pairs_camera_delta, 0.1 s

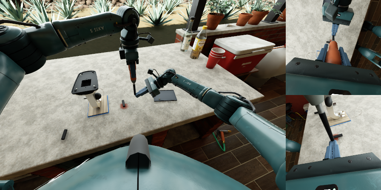R -30 0 618, -85 48 23, -22 -71 67, 0. L -46 -105 502, 1 68 73, 16 72 -67, 34. Base. Camera 533, 0 -68 -73

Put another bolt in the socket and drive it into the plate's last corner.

R: position x=+0 y=+0 z=-1 rotation rx=+0.0 ry=-0.2 rz=+0.1 | L: position x=+1 y=+0 z=+0 rotation rx=+0.6 ry=+0.1 rz=-0.1 grip=-34 | base forward=+0 left=+0 turn_left=+0.0
